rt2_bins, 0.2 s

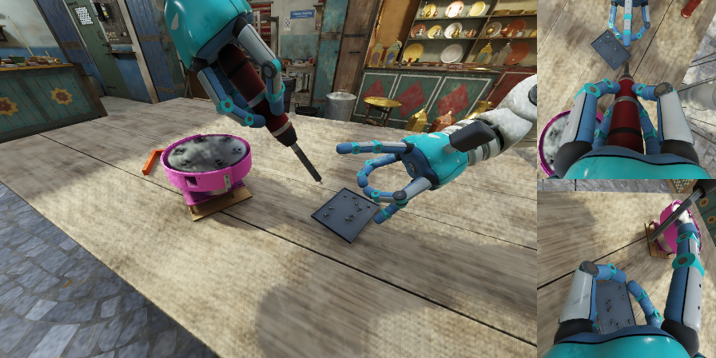R 404 -111 127, -10 81 -57, 99 8 -6, 7, tips 0 -10 111, 83 0 119, 0 10 111, -83 0 118. L 392 43 250, 5 -56 -82, -61 -67 42, 23, tips 0 19 122, 20 0 123, 0 -17 122, -16 0 123. Base. Head 7 37. Camera 163 11 314, 80 10 -60, 13 -99 0

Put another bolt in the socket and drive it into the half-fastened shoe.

0 132 122 122 110 78 171 238 128 128 128 131 128 125 128 128 128 124 128 125 128 139 139 131 128 128 239 128 128 128 128 128 128 128 128 128 128 128 128 128 128 128 128 128
